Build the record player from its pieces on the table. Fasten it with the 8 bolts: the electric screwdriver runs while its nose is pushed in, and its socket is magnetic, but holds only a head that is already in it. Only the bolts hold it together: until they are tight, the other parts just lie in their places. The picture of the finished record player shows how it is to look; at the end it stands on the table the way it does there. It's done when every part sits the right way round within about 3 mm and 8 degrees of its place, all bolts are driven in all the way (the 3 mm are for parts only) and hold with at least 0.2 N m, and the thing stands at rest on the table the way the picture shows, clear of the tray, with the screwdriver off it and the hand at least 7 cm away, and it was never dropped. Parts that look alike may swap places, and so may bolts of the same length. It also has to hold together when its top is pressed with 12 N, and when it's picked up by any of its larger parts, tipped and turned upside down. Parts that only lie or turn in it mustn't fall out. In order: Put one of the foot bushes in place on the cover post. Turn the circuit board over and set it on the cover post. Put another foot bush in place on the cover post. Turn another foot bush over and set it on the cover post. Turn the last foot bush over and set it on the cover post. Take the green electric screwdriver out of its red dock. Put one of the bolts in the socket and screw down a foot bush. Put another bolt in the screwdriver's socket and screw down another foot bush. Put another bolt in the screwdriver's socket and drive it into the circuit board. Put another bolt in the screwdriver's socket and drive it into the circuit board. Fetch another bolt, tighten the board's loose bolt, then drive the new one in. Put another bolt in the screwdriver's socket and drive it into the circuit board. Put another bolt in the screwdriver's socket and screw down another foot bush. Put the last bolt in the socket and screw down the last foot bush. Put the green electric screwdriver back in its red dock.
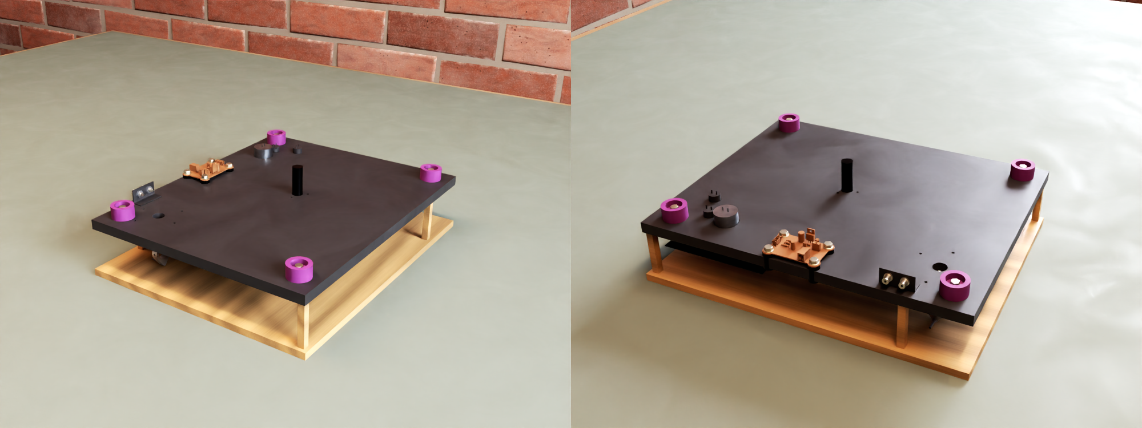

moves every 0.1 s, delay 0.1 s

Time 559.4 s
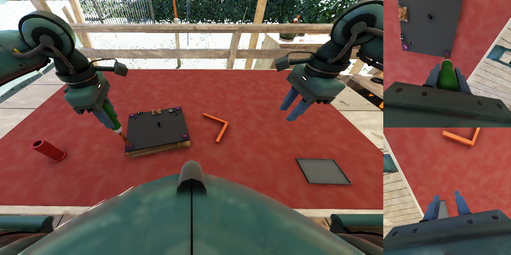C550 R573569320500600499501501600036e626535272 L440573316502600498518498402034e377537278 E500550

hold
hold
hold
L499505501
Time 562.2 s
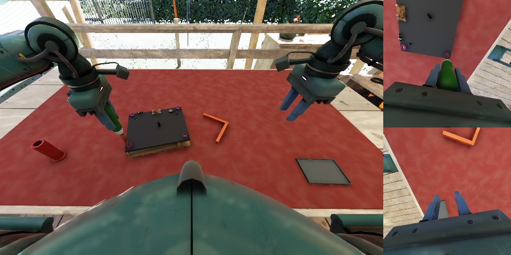C550 R573569320500600499501501600036e626535272 L440575316502600498518498402034e377537278 E500550

L499505500
hold
hold
hold
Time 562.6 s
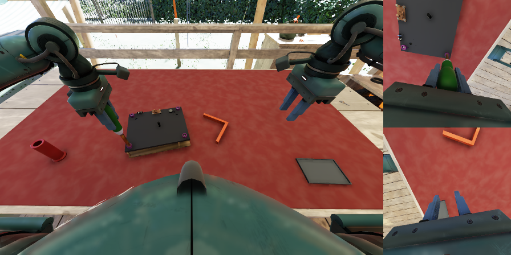C550 R573569320500600499501501600036e626535272 L440575316502600498518498402034e377537278 E500550

L500505501
L499506501
hold
hold
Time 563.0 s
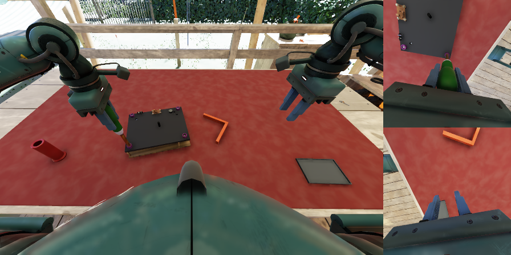C550 R573569320500600499501501600036e626535272 L440575316502600498518498402034e377537278 E500550

hold
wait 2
L499502501
L499499501
L499497501501499501500
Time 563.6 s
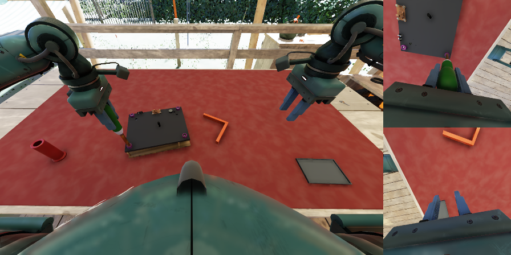C550 R573569320500600499501501600036e626535272 L440574316503600498518497402034e377537278 E500550

L499498500501498501500
L499498500501497501500
L500498500500496501500
L500498500500499501500
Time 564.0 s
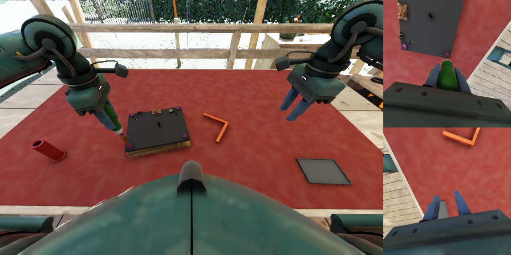C550 R573569320500600499501501600036e626535271 L440574316502600498522498403034e377537278 E500550

L500498500500504500500
L500497500500503500500
L500497500500499500500
L500495500
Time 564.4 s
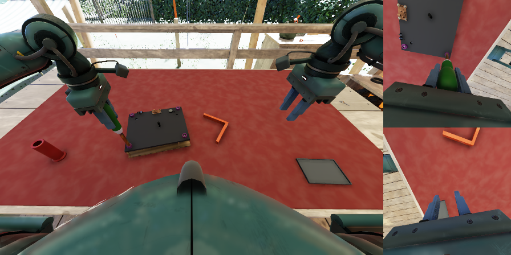C550 R573569320500600499501501600036e626535271 L440573316502600498520498402034e377537278 E500550

L500494500500499500500
hold
L500498500
hold
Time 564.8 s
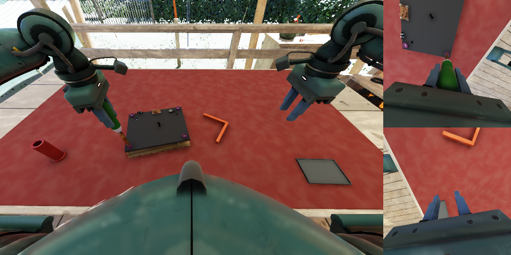C550 R573569320500600499501501600036e626535271 L440572316502600498521498402034e378536278 E500550

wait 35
L500497500
L500489500
L498480499
L494473498501500501500e499486498
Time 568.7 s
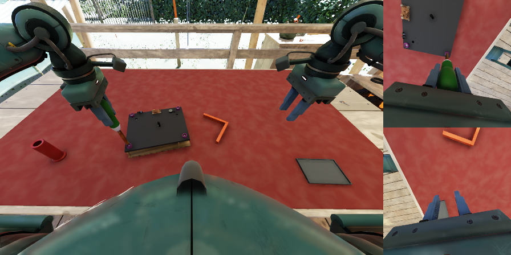C550 R573569320500600499501501600036e626535271 L440568316502600498521498402034e378535278 E500550

L490470497502500502500e497481494
L490474496
L491482497e497489493
L495491499
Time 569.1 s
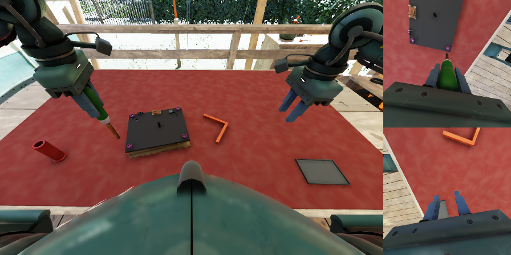C550 R573570320500600499501501600036e626535271 L436558315501600500521500402034e377530276 E500550

L498496499500500501500
hold
hold
hold
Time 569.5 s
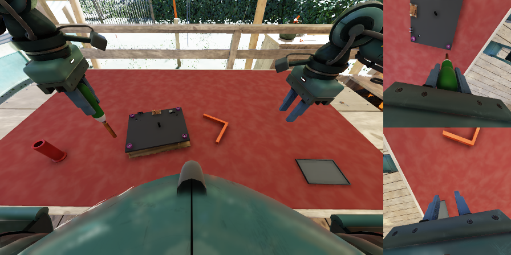C550 R573570320500600499501501600036e626535271 L435558315500600500521500402034e377529276 E500550

B500502500
B500506500
L500500500 B500512500
B500517500
B500521500
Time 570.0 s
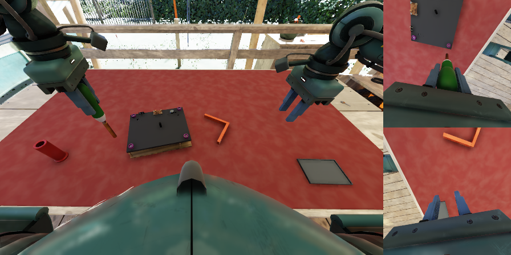C550 R573570320500600499501501600036e625535271 L435558315500600500521500402034e375529276 E500550

B501525500
B501529500
B500532500
B500534500
